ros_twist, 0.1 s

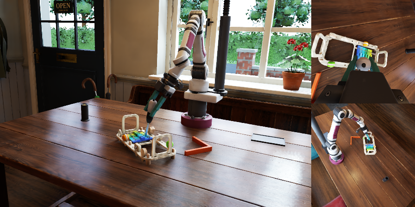R 424 -58 161, 25 -44 -86, -42 -85 31, 35. Camera 1375 488 471, -85 -46 -24, -49 87 3

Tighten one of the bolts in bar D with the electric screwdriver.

twist: {linear: {x: 0.022, y: 0.039, z: -0.014}, angular: {x: -0.30, y: 0.20, z: 0.01}}
gripper: {position: 0.001}
